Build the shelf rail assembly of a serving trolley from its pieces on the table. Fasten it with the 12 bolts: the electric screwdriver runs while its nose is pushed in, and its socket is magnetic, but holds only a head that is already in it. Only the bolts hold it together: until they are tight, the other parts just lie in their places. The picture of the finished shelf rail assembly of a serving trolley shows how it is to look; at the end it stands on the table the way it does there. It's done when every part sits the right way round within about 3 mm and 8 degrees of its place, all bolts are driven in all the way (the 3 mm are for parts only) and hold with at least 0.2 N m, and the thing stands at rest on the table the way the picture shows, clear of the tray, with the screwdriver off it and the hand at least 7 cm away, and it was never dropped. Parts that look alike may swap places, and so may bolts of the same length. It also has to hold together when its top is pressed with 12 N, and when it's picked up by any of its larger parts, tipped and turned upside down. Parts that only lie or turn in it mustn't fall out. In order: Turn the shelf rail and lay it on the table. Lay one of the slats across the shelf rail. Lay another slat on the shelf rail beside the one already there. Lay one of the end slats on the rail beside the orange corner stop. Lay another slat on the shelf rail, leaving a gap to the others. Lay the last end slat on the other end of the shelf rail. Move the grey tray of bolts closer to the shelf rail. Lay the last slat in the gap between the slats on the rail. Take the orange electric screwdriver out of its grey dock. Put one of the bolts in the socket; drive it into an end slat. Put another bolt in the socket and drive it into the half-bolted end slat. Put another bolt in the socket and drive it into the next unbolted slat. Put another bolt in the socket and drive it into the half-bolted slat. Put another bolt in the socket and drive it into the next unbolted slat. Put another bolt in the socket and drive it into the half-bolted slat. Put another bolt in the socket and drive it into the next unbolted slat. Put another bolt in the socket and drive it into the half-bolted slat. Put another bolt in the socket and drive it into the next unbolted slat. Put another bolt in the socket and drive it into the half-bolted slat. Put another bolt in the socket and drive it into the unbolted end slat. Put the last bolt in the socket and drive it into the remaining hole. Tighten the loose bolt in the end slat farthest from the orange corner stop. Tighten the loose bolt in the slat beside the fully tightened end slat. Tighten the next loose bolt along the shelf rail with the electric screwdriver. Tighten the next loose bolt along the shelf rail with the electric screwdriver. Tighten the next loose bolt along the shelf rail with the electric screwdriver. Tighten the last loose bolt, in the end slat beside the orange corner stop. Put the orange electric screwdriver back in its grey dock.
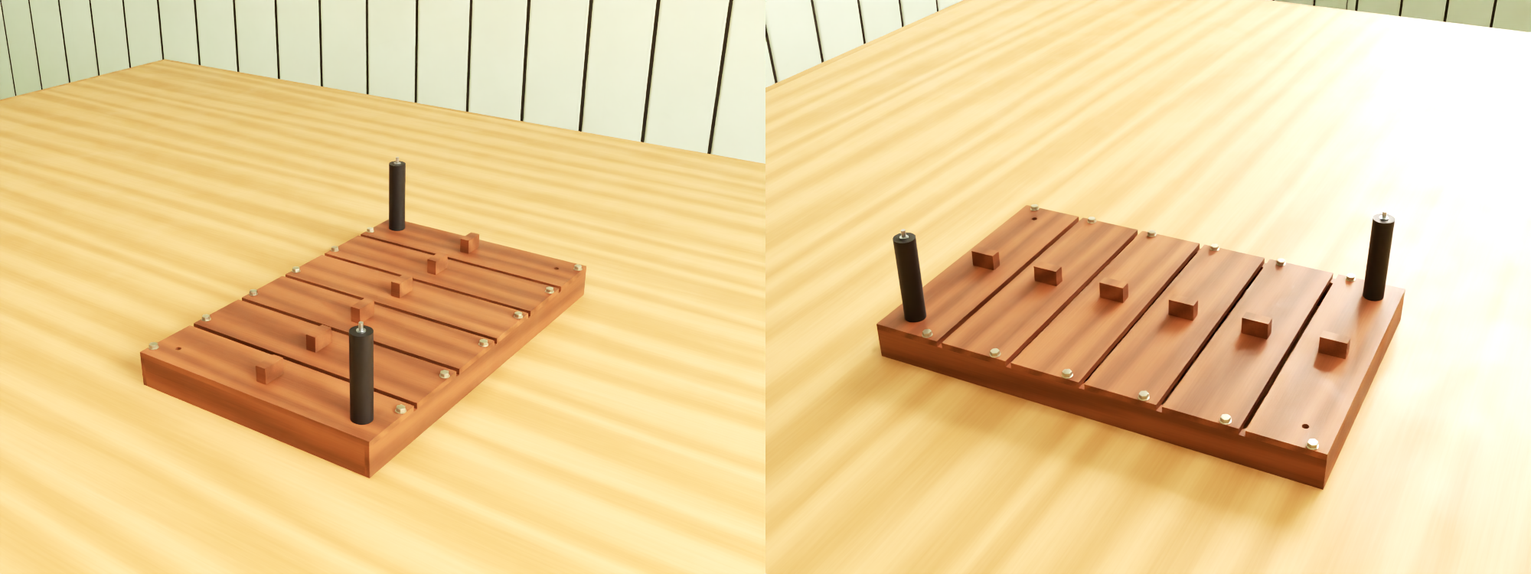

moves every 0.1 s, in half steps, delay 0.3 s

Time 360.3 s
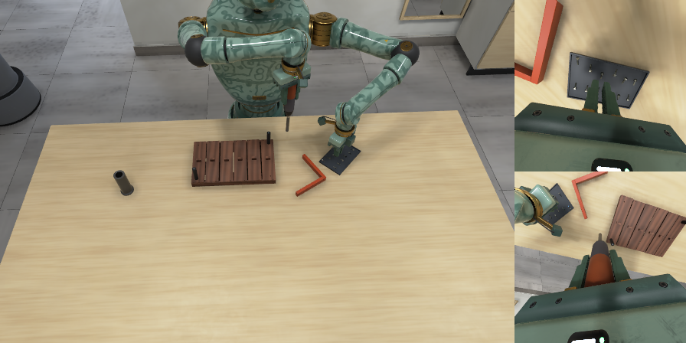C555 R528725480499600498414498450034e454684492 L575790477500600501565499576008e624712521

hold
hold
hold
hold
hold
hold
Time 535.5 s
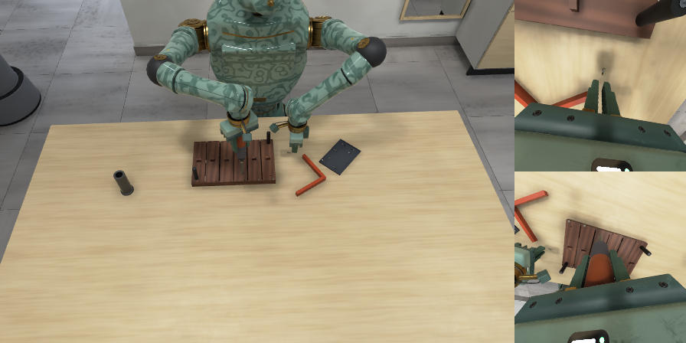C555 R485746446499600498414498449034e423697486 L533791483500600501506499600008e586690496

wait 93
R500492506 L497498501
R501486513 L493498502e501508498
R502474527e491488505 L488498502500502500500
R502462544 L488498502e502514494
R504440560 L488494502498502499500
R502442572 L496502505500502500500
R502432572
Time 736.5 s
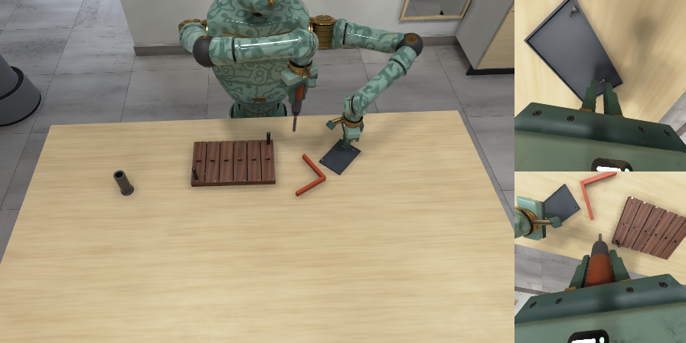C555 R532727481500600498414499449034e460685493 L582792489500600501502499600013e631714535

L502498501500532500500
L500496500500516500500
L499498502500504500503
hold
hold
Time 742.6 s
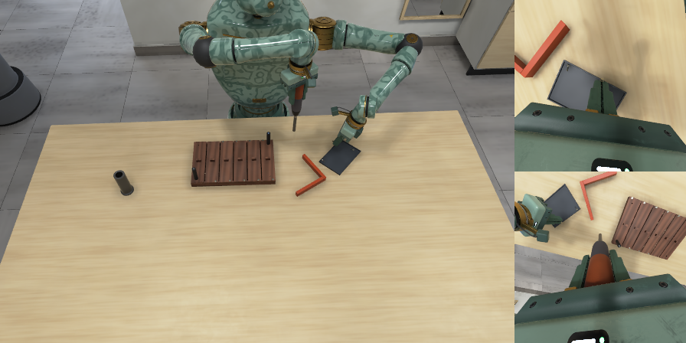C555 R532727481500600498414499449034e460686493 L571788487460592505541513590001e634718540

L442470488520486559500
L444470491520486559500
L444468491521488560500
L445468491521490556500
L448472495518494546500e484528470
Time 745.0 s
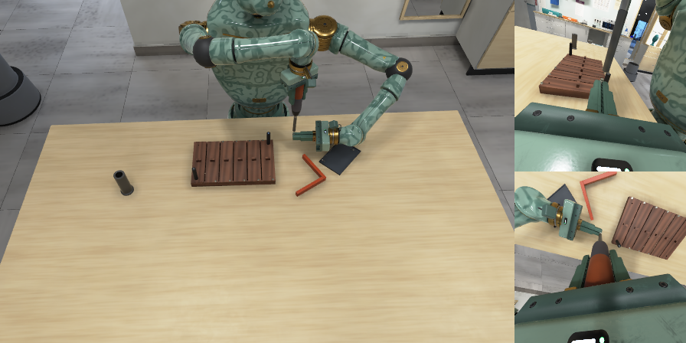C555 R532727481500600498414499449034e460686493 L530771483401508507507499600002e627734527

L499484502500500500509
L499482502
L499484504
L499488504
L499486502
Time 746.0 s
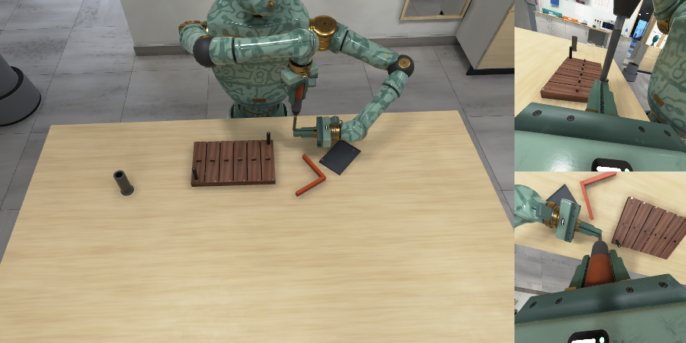C555 R532726481500600498414499449034e460685493 L530766483401509507507499600002e628732528

L499496502
L499502502499500502500
L501504503
L499504502
L499502502
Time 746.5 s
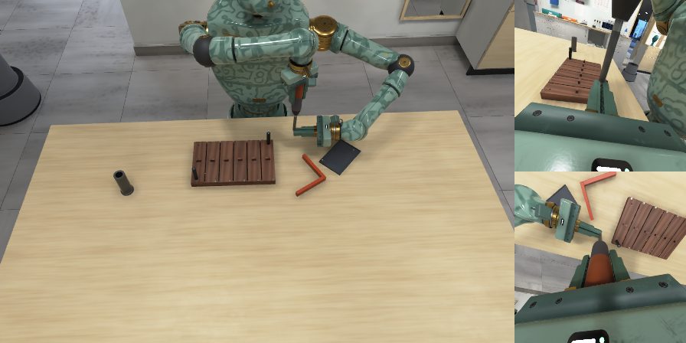C555 R532726481500600497414498449034e460685493 L530765483401509507507499600003e628732528

hold
hold
hold
hold
hold
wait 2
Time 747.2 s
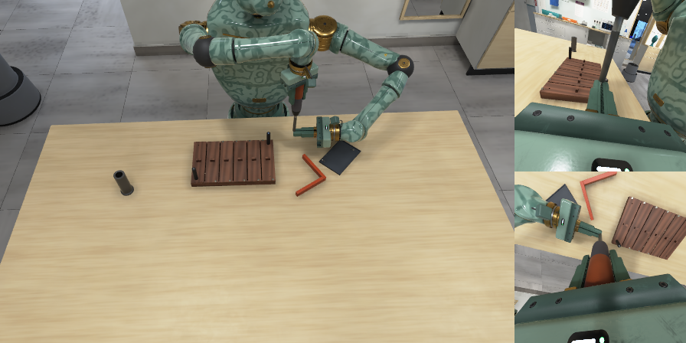C555 R532727481500600498414499449034e460685493 L530766483401508507507500600002e628732528

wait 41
L499498502500500500518
hold
hold
L500500500
hold
R500492500
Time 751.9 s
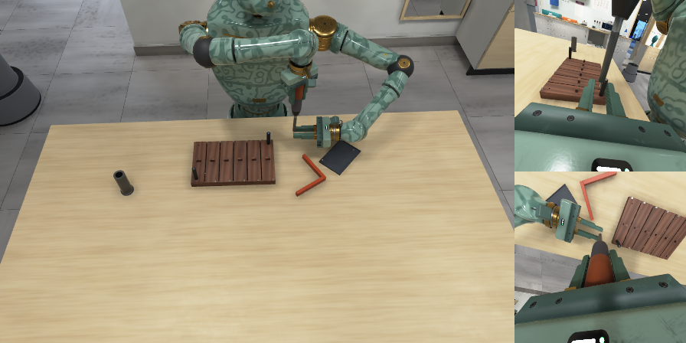C555 R532727481500600498414499449034e460686493 L530766483401508507507500600020e628732528

R496488500
R484486502
R464488505 L495498502498502499500e498492493
R439496508 L484494502498504495500
R418508511 L465488501497506490500
R404518514 L443484503495512485500
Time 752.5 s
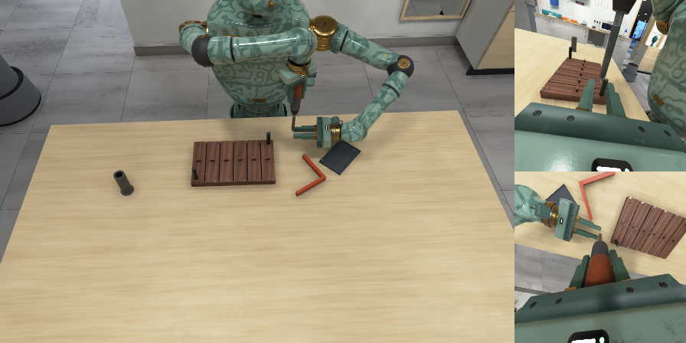C555 R530725481500600498414499449034e459685493 L530767483401508507507500600020e628732528

R396524517e396528480 L426482503495516481500
R391526519 L414484505494518478500
R389524519 L409488507492520477500
R386522515 L405498506491522475500
R385522513 L405504501491524473500e410450411
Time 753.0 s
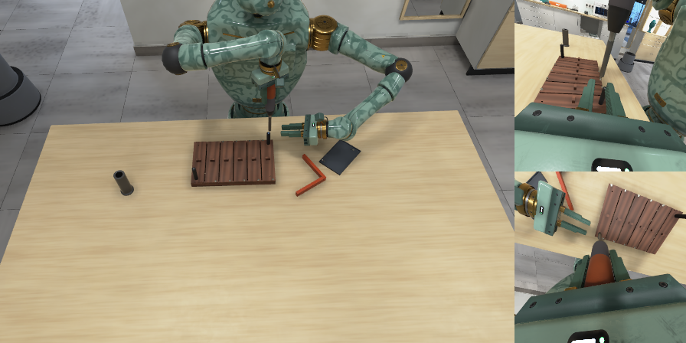C555 R507729484500600497414499449034e437688488 L517763484404521517517502598020e623728519

R387524513 L407508502491524473500
R392522513 L410518505492522476500
R395518515 L412528506492522477500
R400520514 L418544506493520480500e385486453
R406524510 L426560503494518483500
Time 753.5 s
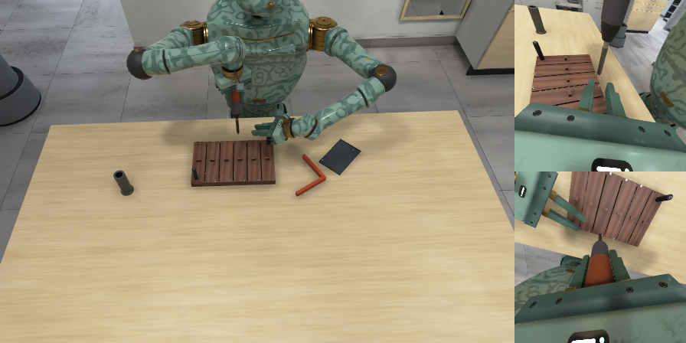C555 R477737487500600497414499449034e407695492 L492764484416543534539503592020e602718497

R422526508 L439566502495514485500
R445528508 L456560502495510490500
R469524507 L471548502496506494500
R488516504 L481538503
R499508502 L488528504501500498500
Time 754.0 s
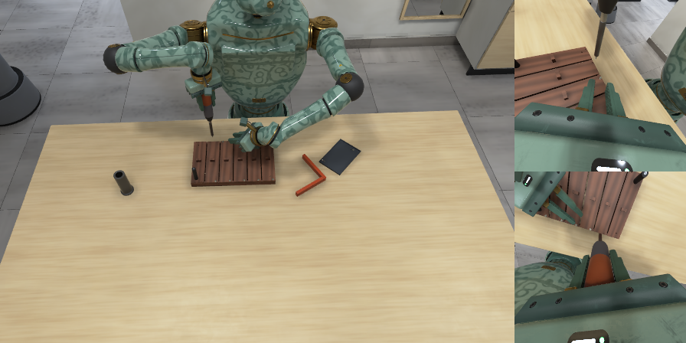C555 R453743490500600498414499449034e384702506 L473778485432558544554499584020e573716486

R501502503 L494518504
L497510503
hold
hold
hold
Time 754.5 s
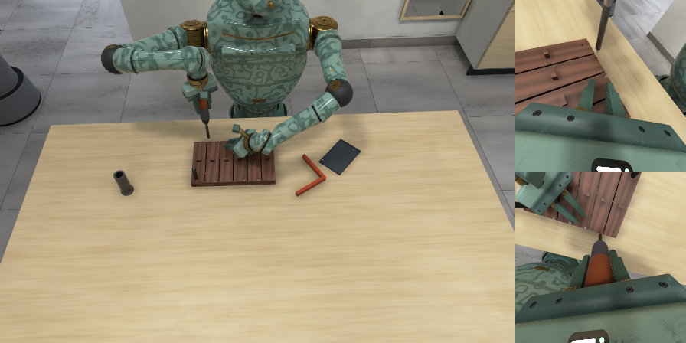C555 R451747491500600498414499449034e380704509 L469786486434560545556499583020e565722485

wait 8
R503500499
R503504497
R503506497
R503506499
R502506501
R501504503
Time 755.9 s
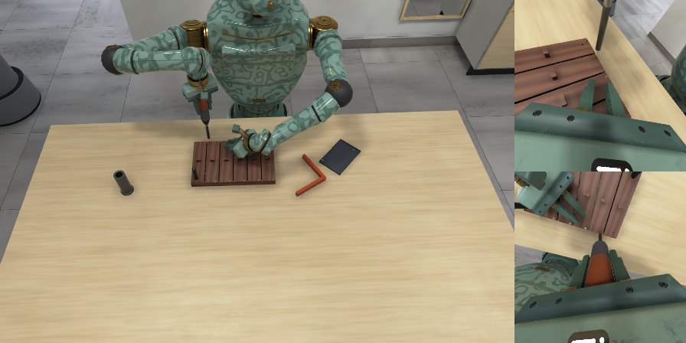C555 R451748490500600498414499449034e380705508 L469787486434560545556499583020e565722485

R499504502
R499504502
R499504502
R501502503
R502500501
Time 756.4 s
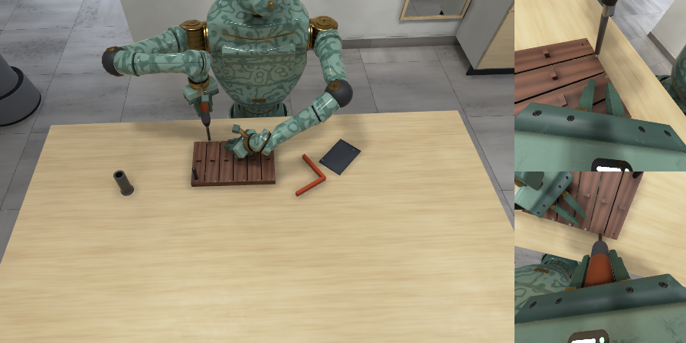C555 R451750490500600498414499449034e381706508 L469787486434560545556499583020e565722485

hold
hold
hold
hold
hold
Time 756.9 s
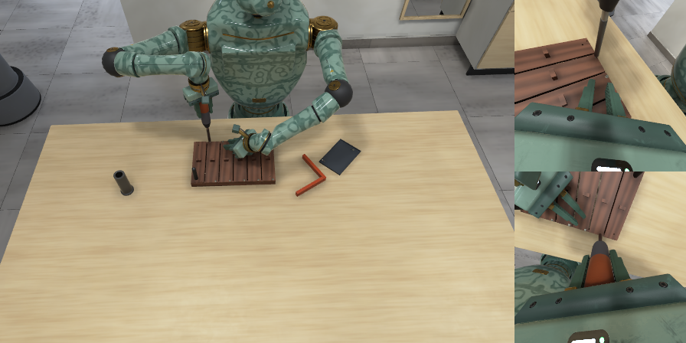C555 R452752490500600498414499449034e381707508 L469787486434560545556499583020e565722485

hold
R499498502
hold
R499500502
R499504502
hold
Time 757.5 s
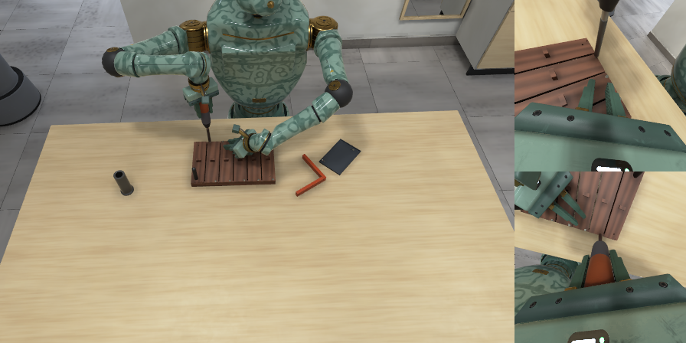C555 R451752490500600498414499449034e380707508 L469787486434560545556499583020e565722485

R500500500
hold
R504500501
R503500503
R500500504
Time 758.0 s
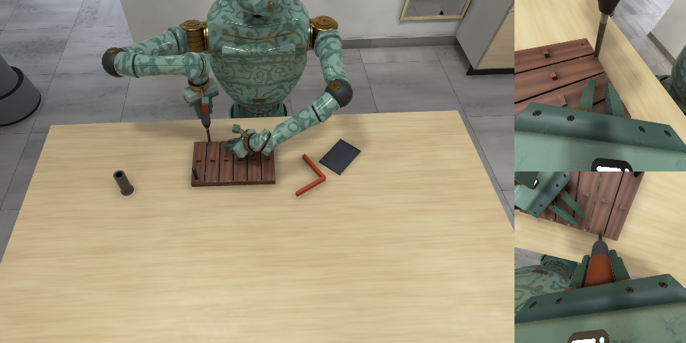C555 R451752490500600498414499449034e380707508 L469787486434560545556499583020e565722485

R498500506
R496500505
R495500502
R494500498
R498500495
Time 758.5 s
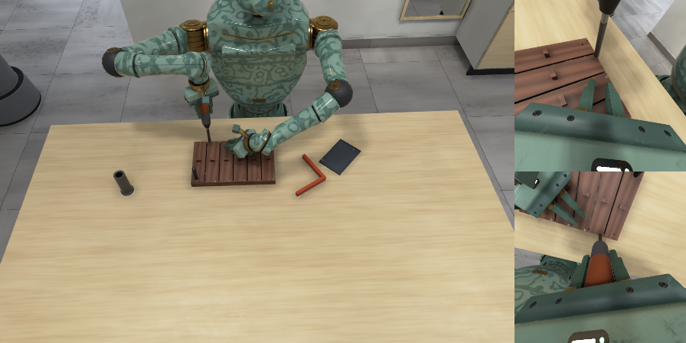C555 R451752490500600497414498449034e380707508 L469787486434560545556499583020e565722485

R502500494
R505500498
R506500500
R504500501
R497500503
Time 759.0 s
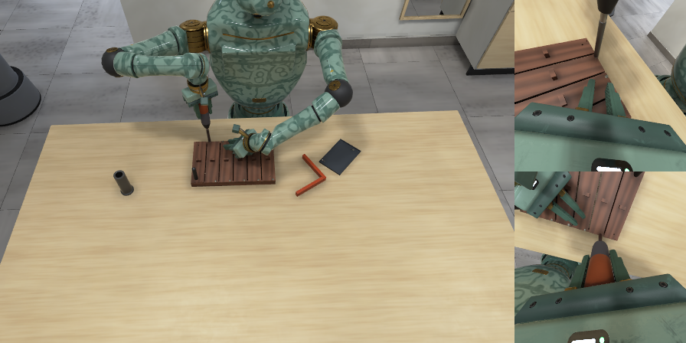C555 R451752490501600499414500449034e380707508 L469787486434560545556499583020e565722485

R495504502
R497508501
R500510500
R498512499
R498512499
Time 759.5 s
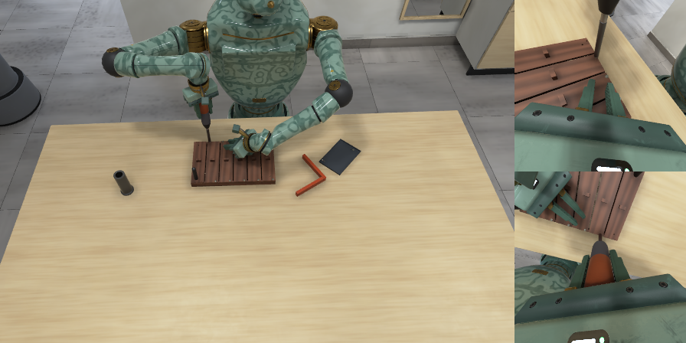C555 R451752490500600498414499449034e380708508 L469787486434560545556499583020e565722485

hold
L500500500
R500510500
hold
hold
